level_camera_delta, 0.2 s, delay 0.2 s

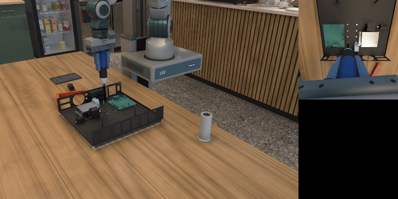R -189 355 1046, 0 100 -1, -73 -1 -68, 32. Base. Camera 1304, 0 43 90, 100 0 0

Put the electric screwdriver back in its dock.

R504498498500500500468 B500500500
